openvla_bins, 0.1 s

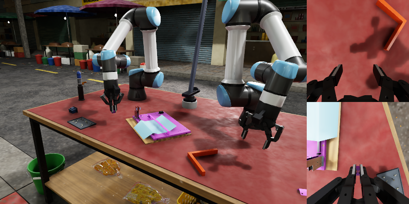R -214 29 1125, 6 98 16, -86 14 -49, 8. L 382 143 792, -22 93 30, -69 -37 63, 72. Camera 482, 0 -95 -31

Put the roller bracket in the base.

142 132 117 127 130 129 0 140 134 113 129 113 118 216
